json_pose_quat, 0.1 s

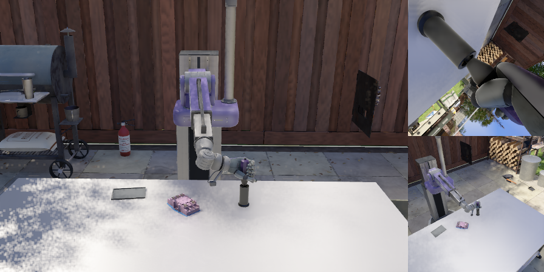R 655 275 142, 45 88 -14, -87 39 -31, 0, tips 37 65 102, 19 31 76, 5 29 74, -9 25 70, -21 27 70. Base. Camera 2155 97 877, -94 -3 -35, -3 100 0
{"arm": {"position": [0.655, 0.275, 0.142], "rotation": [0.604, -0.492, 0.574, 0.252], "gripper": 0.000, "thumb": [0.037, 0.065, 0.102], "index": [0.019, 0.031, 0.076], "middle": [0.005, 0.029, 0.074], "ring": [-0.009, 0.025, 0.070], "little": [-0.021, 0.027, 0.070]}, "base": [0.000, 0.000, 0.000]}

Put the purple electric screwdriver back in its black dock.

{"arm": {"position": [0.655, 0.275, 0.138], "rotation": [0.601, -0.494, 0.576, 0.250], "thumb": [0.034, 0.074, 0.097], "index": [0.019, 0.031, 0.056], "middle": [0.005, 0.029, 0.069], "ring": [-0.008, 0.029, 0.052], "little": [-0.017, 0.027, 0.052]}}
